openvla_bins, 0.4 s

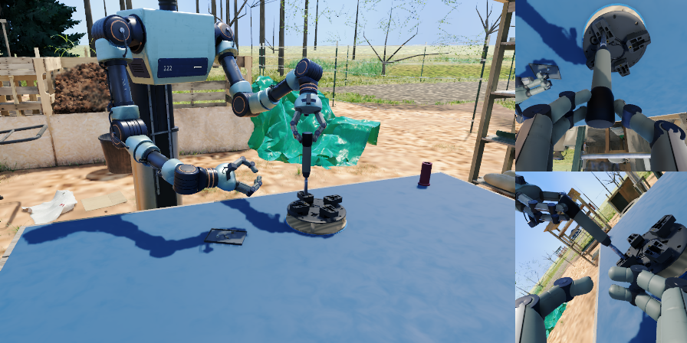R 4 11 1130, 90 -5 44, 25 88 -41, 16, tips 0 -17 129, 12 16 131, -12 16 131. L 160 -110 1149, -5 97 -23, 99 3 -11, 26, tips 0 22 145, 12 -20 146, -12 -22 146. Base. Camera 1289, 0 -95 -32

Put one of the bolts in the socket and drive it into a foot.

128 128 128 128 128 128 33 128 128 128 128 128 128 128 128 128 128 134 130 128 128 128 23 128 128 128 128 128 128 128 128 128 128 128 128
